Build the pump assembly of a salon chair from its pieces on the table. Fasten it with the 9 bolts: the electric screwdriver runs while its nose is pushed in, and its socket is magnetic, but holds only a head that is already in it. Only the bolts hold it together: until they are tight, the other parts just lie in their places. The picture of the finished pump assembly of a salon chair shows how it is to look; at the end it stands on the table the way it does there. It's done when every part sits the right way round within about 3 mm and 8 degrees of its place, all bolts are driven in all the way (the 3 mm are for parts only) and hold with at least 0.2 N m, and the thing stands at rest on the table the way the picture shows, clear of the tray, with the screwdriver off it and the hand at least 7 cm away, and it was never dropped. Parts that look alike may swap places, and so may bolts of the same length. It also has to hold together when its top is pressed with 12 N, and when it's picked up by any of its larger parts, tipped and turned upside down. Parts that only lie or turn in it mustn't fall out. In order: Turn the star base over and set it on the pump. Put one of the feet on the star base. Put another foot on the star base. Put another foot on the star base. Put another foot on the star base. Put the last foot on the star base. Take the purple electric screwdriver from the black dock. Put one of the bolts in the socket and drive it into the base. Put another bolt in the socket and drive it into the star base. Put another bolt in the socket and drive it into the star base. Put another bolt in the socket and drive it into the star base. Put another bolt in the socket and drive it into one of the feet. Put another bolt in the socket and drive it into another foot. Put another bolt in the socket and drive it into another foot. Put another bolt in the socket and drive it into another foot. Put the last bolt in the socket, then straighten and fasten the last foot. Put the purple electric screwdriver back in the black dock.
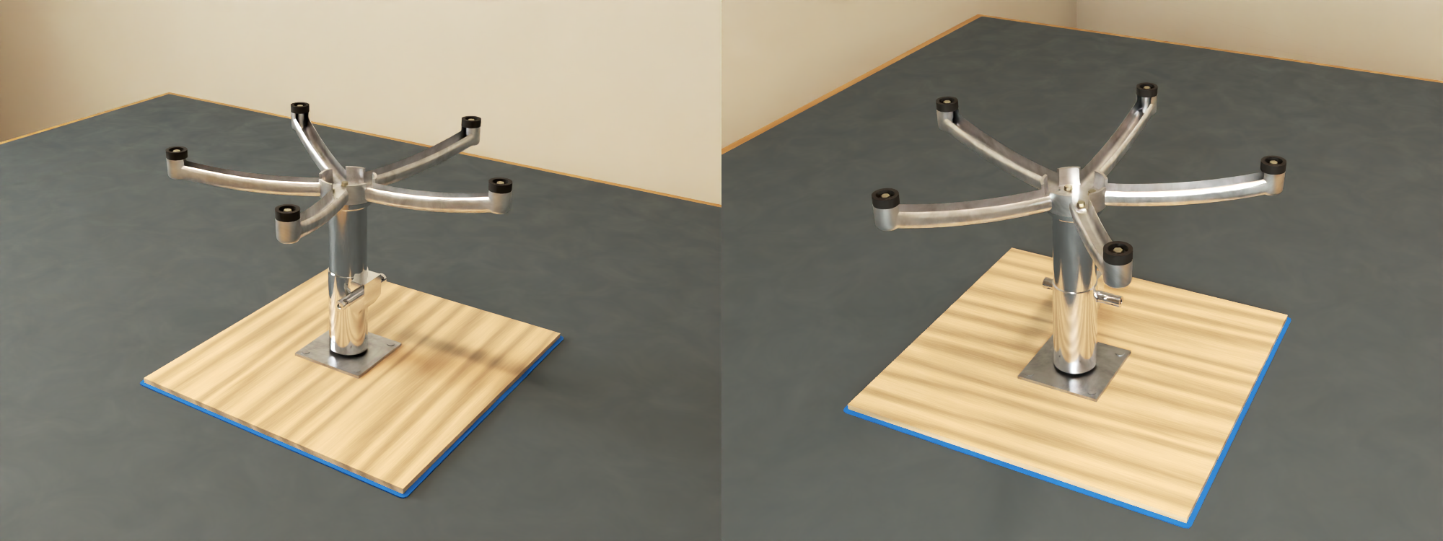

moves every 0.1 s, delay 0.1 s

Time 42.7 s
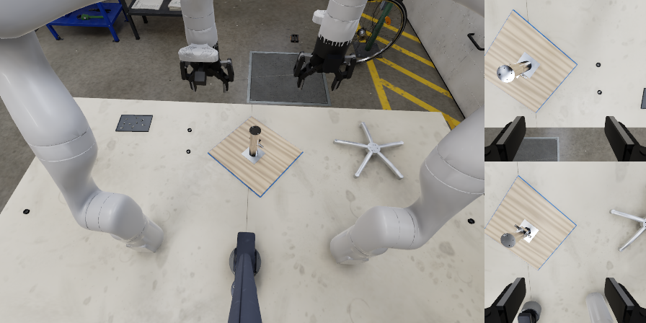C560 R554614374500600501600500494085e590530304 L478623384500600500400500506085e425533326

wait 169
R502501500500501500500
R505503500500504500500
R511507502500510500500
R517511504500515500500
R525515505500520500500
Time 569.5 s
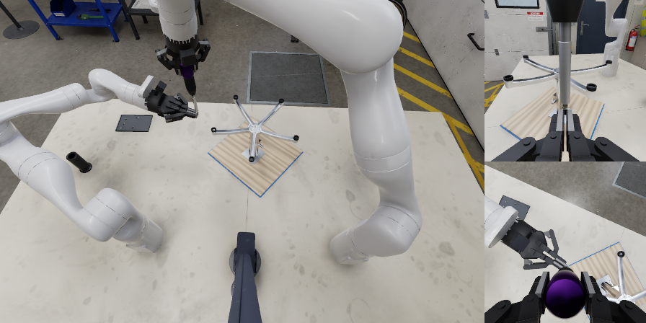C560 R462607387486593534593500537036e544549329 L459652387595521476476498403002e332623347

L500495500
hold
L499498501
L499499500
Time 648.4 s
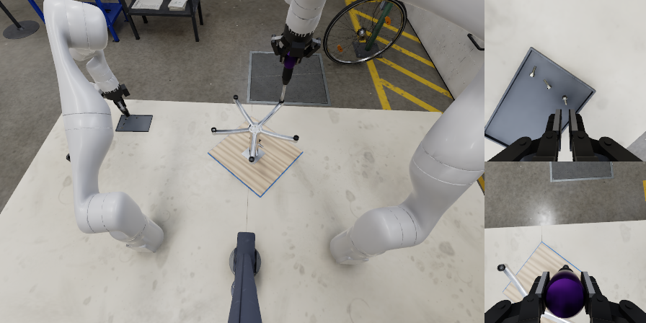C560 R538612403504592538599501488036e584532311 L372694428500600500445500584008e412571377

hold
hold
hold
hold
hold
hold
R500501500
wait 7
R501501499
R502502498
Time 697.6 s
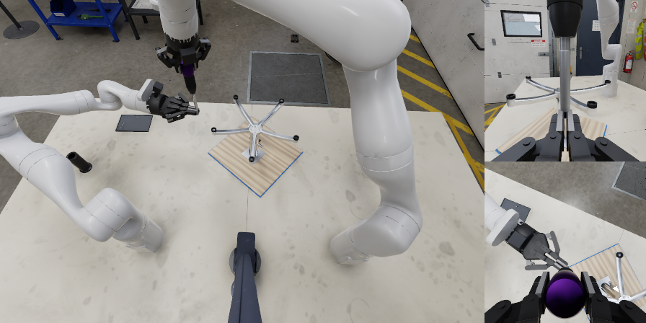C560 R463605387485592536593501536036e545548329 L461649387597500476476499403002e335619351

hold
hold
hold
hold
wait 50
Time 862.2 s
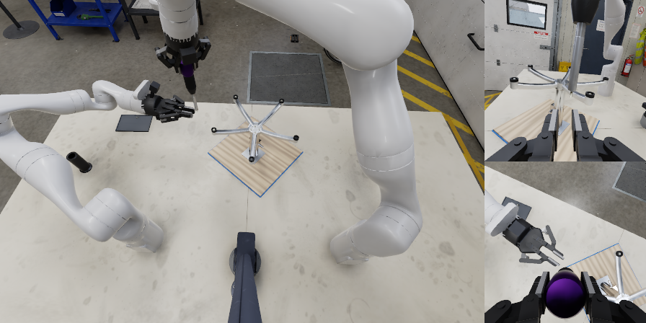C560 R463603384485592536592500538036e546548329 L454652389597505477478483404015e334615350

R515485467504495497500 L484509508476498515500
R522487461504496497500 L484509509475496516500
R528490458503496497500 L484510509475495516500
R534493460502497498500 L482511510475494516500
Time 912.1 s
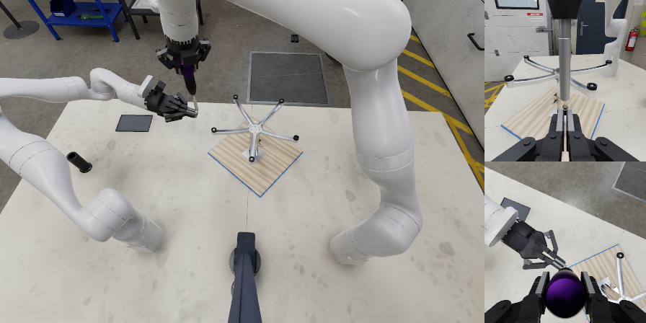C560 R462606387485592536593500537036e545548329 L459652388595520476476499403002e339601350

L501496500
L500496500
L500495500
hold
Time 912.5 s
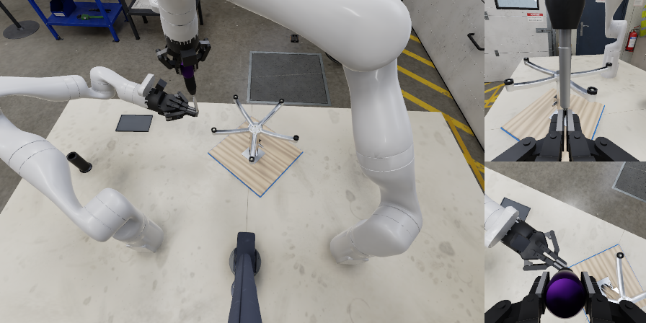C560 R462606387485592536593500537036e545548329 L460650387595520476476499403002e339600350

L499498500
hold
L499499499
L500499499
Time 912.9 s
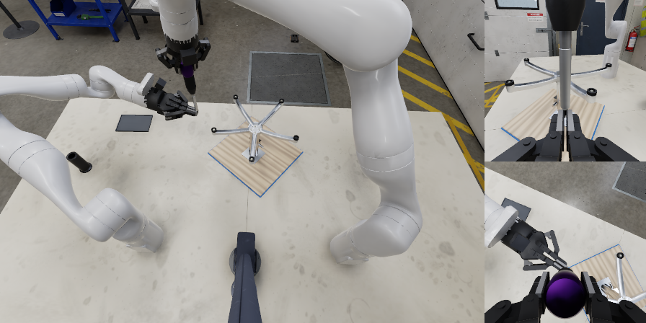C560 R462605387485592536593501537036e545548328 L459650387595520476476499403002e339600350

L501499499
L502499500
L502499501
L501499502
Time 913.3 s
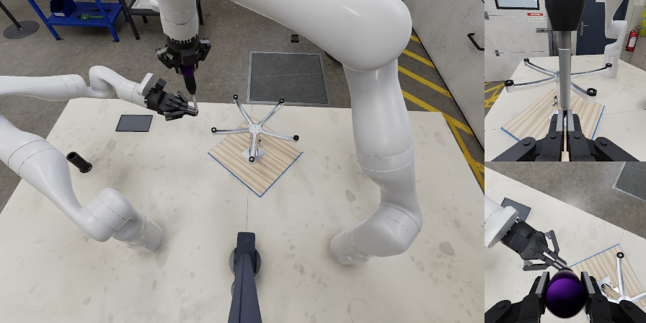C560 R462605387485592535593501537036e545548329 L460650387595520477476499403002e339599350

L499499502
L497499500
L497498499
L499499498
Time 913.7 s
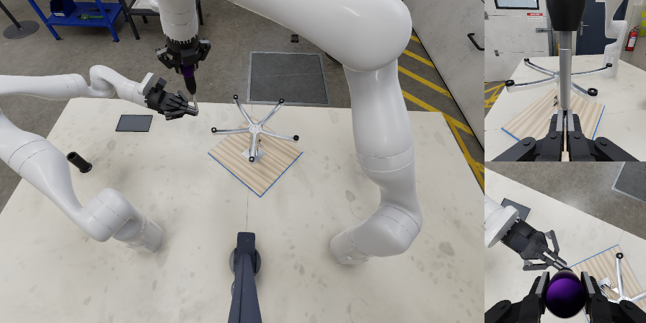C560 R462606387485592536593500537036e545548328 L460650388595520476476499403002e339600350

L501499497
L501499497
hold
hold
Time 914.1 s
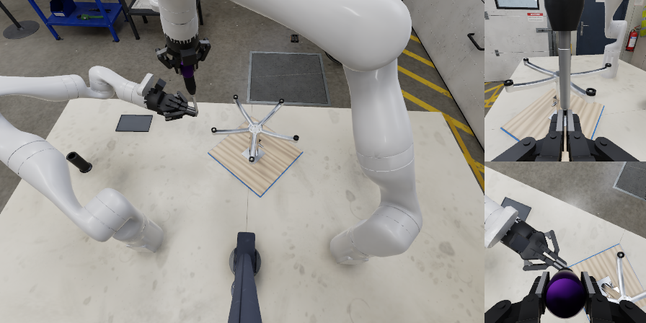C560 R462606386485592535593501537036e545548329 L459650387595520477476499403002e339599349

L500499500
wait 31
L500498500
L501497502
L502496502
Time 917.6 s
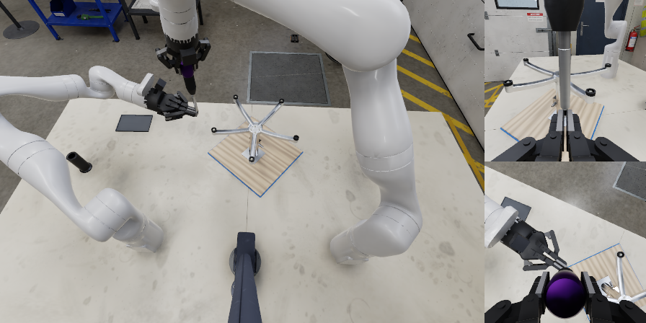C560 R462605386485592535593501537036e545548329 L460649387595520476476499403002e339599349

L501495501
L500495500
L500495500500500498500
L501496500499500495500
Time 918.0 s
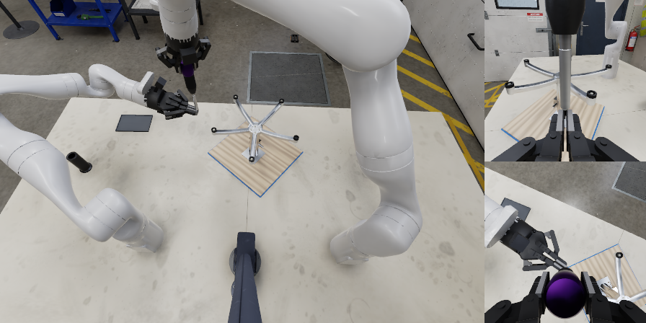C560 R462605387485592536593500537036e545548329 L460648387595521476476499403002e339598350

L502498500498500491500
L503499499497500488500
L503499499497500488500
L502499499498500490500
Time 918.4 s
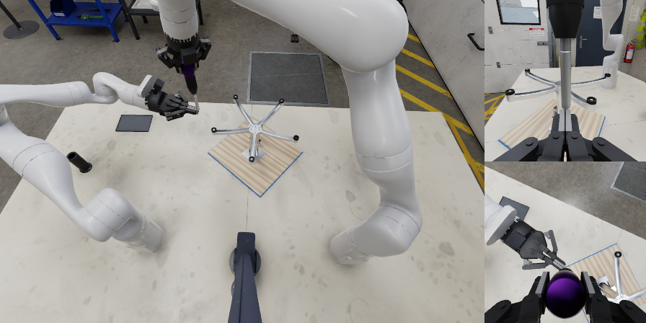C560 R463605386486593535593499537036e545548329 L460648387597508476476499403000e337608351

L503498499499500494500
L502499499499500497500
L501501499
L501502499
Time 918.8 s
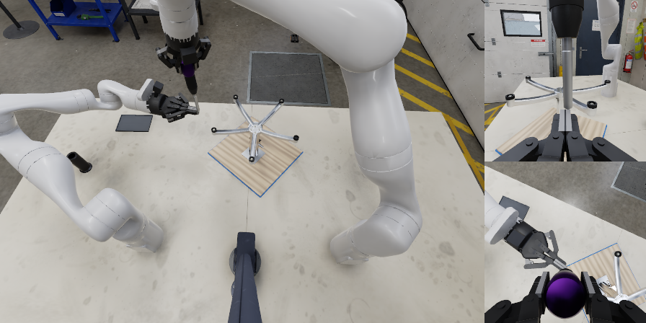C560 R463605386487593535593499537036e544548329 L461648387597500476476499403000e335616352

L501501500
R500499500500500500500 L500499500500500500494
hold
hold
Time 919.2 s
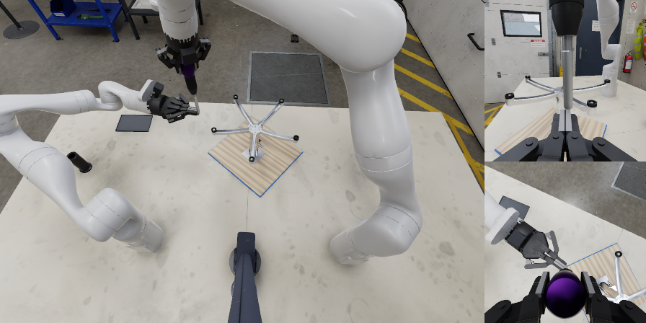C560 R463605386487593535593500537036e544548329 L461649387597500476476499403000e335617352

hold
hold
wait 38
L500499500500500500514
L500499500500500500509
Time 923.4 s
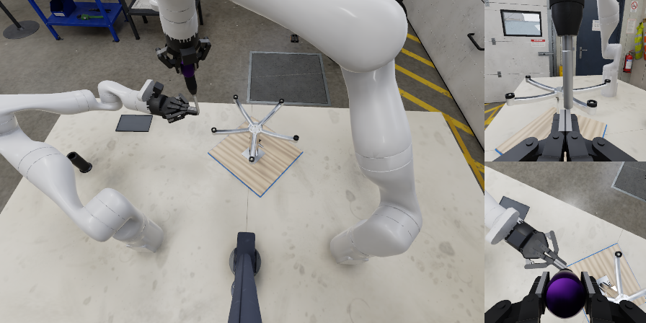C560 R463605386486593535593500537036e544548329 L461649387597500476476499403000e335617352

hold
hold
hold
hold
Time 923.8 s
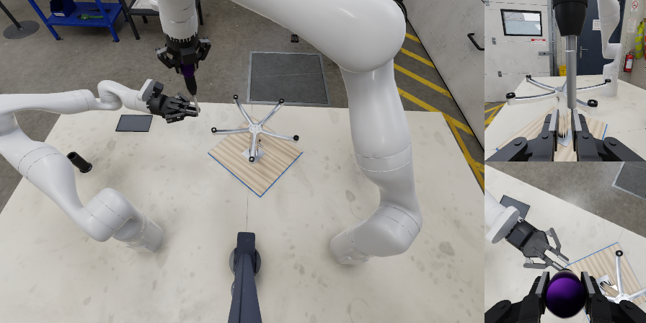C560 R463605386486593534593500537036e544549329 L461649387597501476476499403014e335616351

L500500499
L498501500
L494501501500501500505
R501497500 L490498504500502501500
R504494499 L487494507501503503511
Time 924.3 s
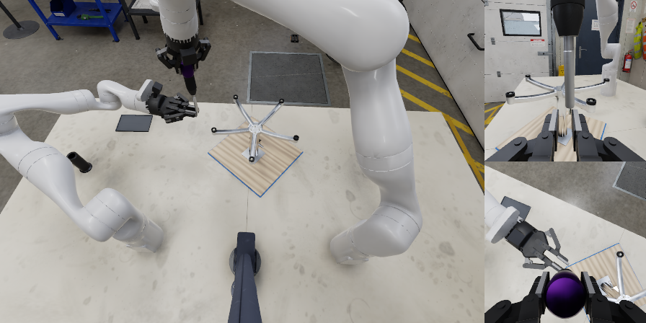C560 R463605387486593535593500537036e545548329 L459649387597501475475499403015e335617351

R508491496500502500500 L484487511503506506500
R516490495500505500500 L483479514504510508517
R528493493500507500500 L483471517505513510500
R537496489499508500500 L484467518505514511513
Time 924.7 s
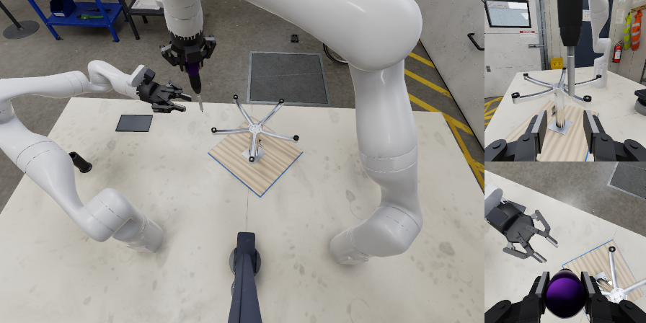C560 R468603385488593536595499533036e547546327 L452642393593511466465500406044e339607354

R541496487499508500500 L485465517505514511500e530481526
R543497487499508500500 L485468516505514511500e528497528
R545498487500508499500 L486471516505513510503
R547498486500509499500 L487473514504512508500
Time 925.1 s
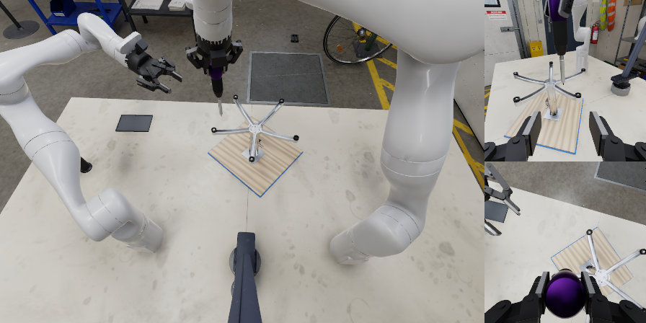C560 R486602380492593536598500521036e561538319 L445628400582528450448500415059e352599364

R548498485499509500500 L491480510503509506500
R549499487499508500500 L494488507501506504500
R549498486500508499500 L497494504500504502500
R547498485500508499500 L499498502500502501500
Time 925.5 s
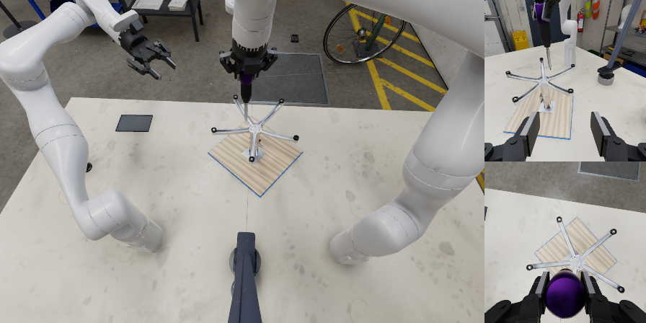C560 R506602373497593537600500509036e575531305 L441620404573536443439499421058e364594372

R548499486500507500500
R549500487500506500500
R548502486
R546503486500502499500
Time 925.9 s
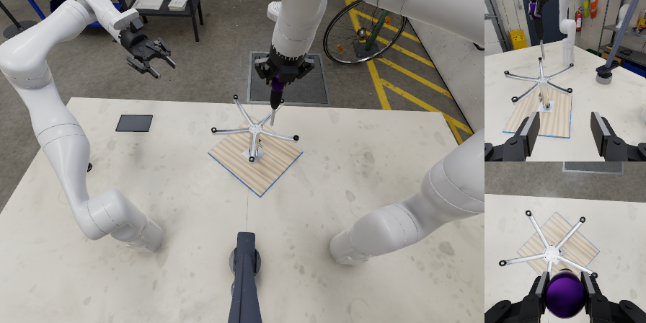C560 R527602367500593538600500499036e585527287 L441620404572537442438499422058e366594373

R542505488
R535505489
R525505493
R516503496
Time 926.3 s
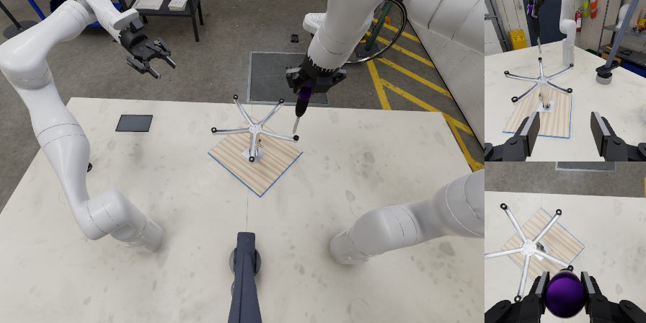C560 R544605362501593538600500498036e589528269 L441620404573537442438499422058e366595373

R507501498
R502500499
hold
hold
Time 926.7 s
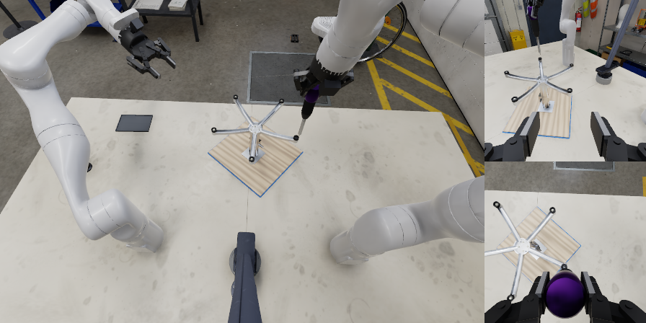C560 R546606361502593538600499498036e589528266 L441620404572537442438499422058e366595374

R500499500
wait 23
R500500500
R500501500499500500500
R500503501
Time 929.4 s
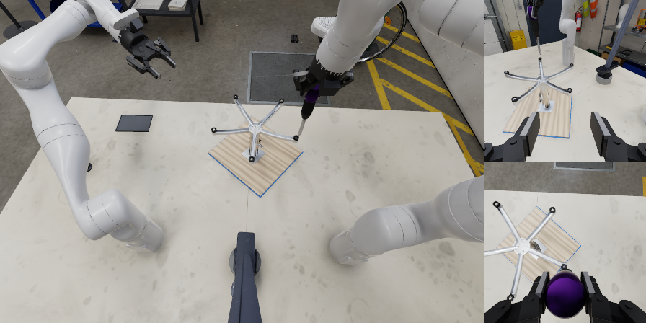C560 R546606361502593538600499498036e589528266 L441620404572537442438499422058e366595374

R499504502499500499500
R499505502
R498505502
R499505502
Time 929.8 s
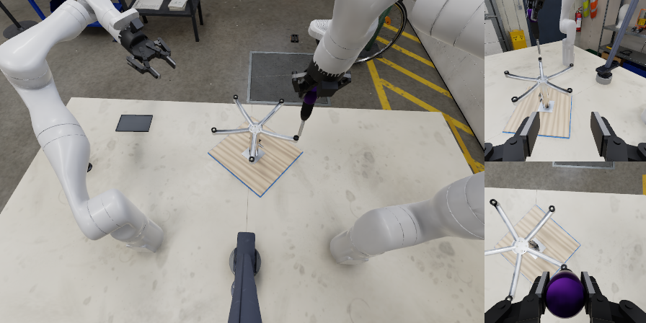C560 R546608362502593536600498498036e589528268 L441620404572537442438499422058e366595374

R500503501
R500501500
R500500500
R500501500
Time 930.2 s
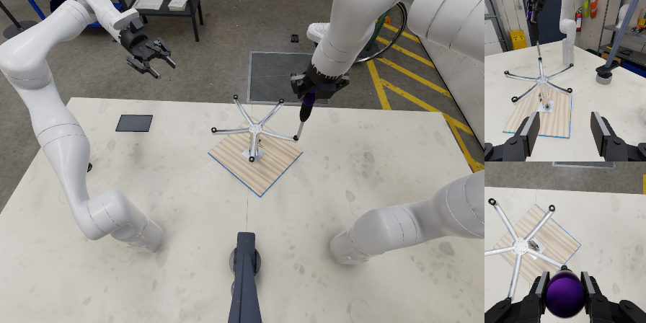C560 R546609362502593536600498498036e589528269 L441620404572537442438499422058e366595374

hold
R500502500
hold
R500503500
hold
R500504500
R500504500
R500504500
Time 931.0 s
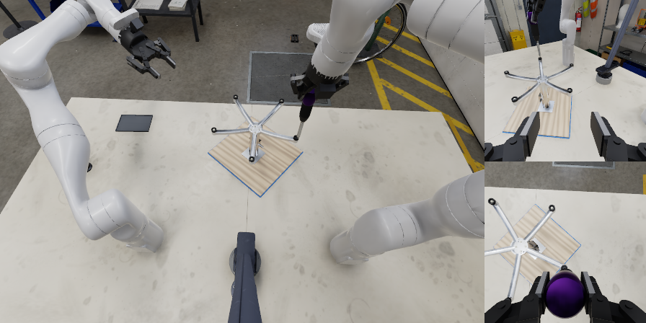C560 R546610362503593536600498498036e589528269 L441620404572537442438499422058e366595374

hold
R500504500
hold
hold
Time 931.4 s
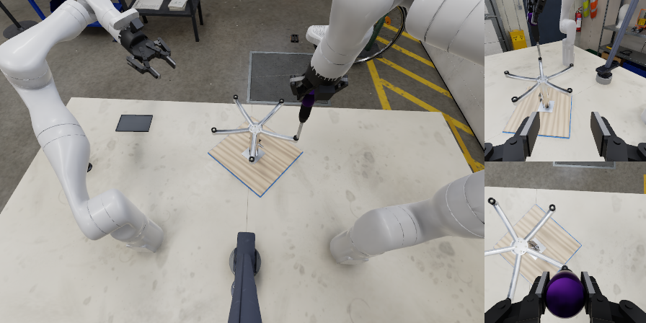C560 R546610362502593536600499498036e589528269 L441620404572537442438499422058e366595374

hold
hold
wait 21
R502499498
R503496496
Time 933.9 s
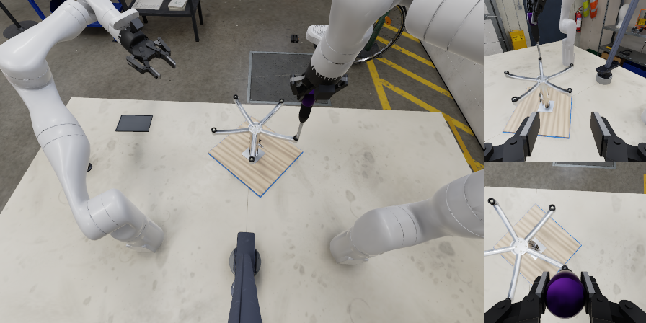C560 R546610362502593536600498498036e589528269 L441620404572537442438499422058e366595374

R501495498
R498496503
hold
R499500501
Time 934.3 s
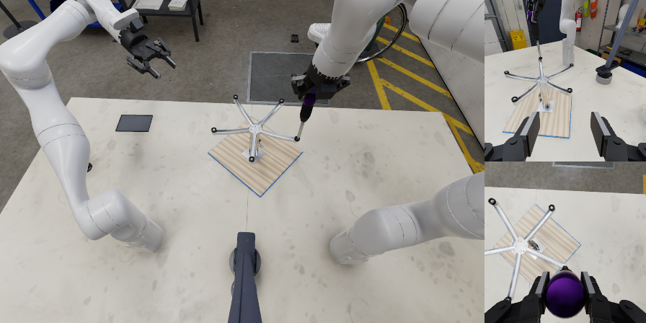C560 R546609362502593536600498498036e589528268 L441620404572537442438499422058e366595374

hold
R499500500
hold
R500500500
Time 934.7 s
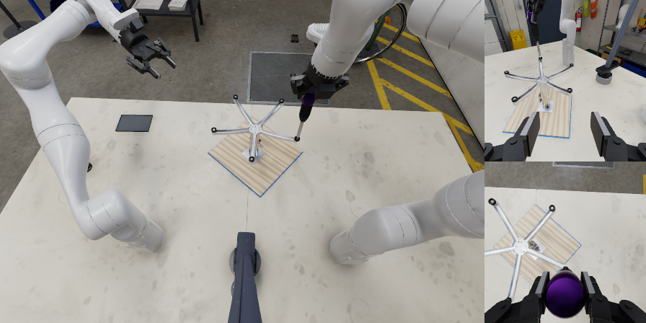C560 R546610362502593536600498498036e589528269 L441620404572537442438499422058e366595374

R500501500
hold
R500501500
R500501500
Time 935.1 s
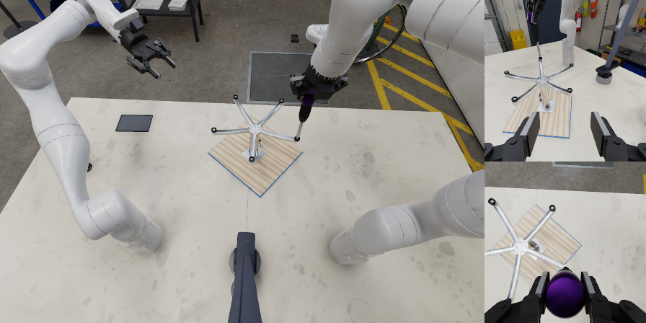C560 R546610362502593536600498498036e589528269 L441620404572537442438499422058e366595374

R500501500
hold
hold
hold
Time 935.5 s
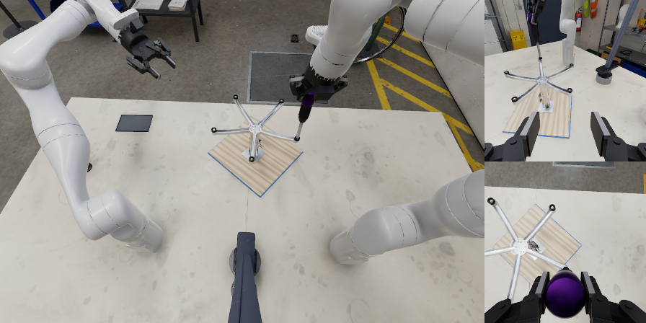C560 R545611362502593536600498498036e589528269 L441620404572537442438499422058e366595374

hold
hold
hold
hold
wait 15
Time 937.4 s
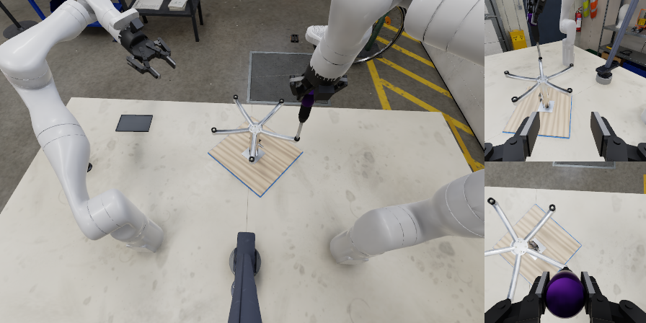C560 R545611362502593536600498498036e589528269 L441620404572537442438499422058e366595374

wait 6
R501497499
R503495497
R502494498
R500497500
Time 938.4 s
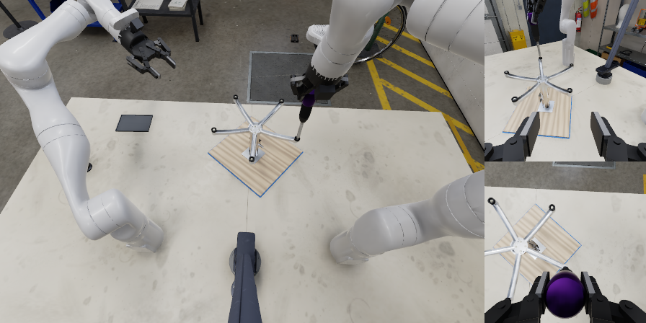C560 R546610362502593536600498498036e589528268 L441620404572537442438499422058e366595374

hold
hold
R499500500
hold
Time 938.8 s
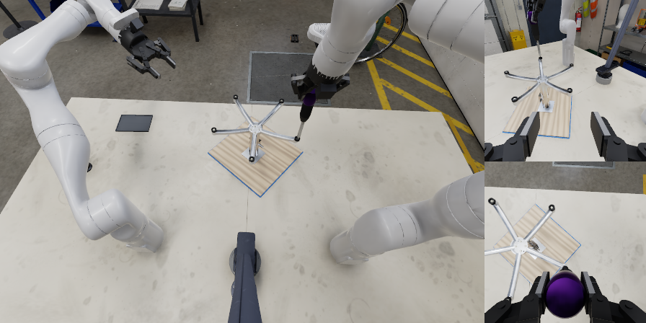C560 R546609362502593536600498498036e589528268 L441620404572537442438499422058e366595374

R500501500
hold
R500501500
R500501500
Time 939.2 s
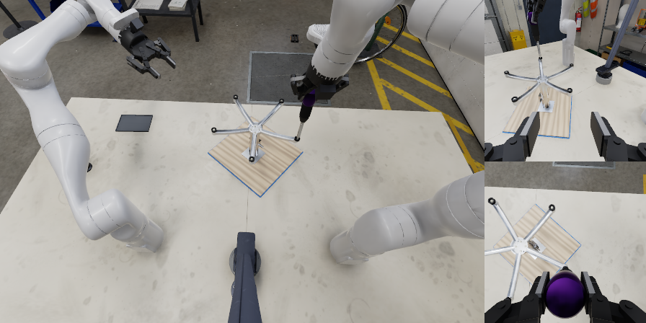C560 R546610362502593537600498498036e589528269 L441620404572537442438499422058e366595374

R500501500
R500501500
hold
hold
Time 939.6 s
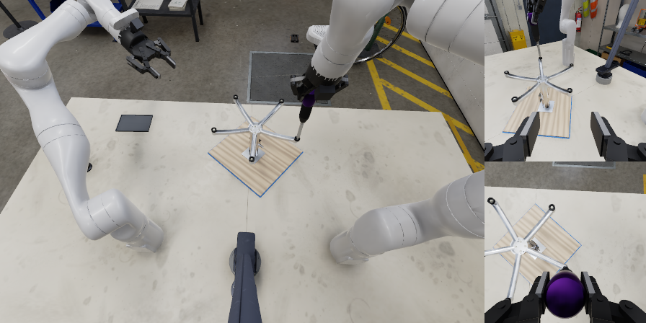C560 R546610362502593536600498498036e589528269 L441620404572537442438499422058e366595374

hold
hold
hold
hold
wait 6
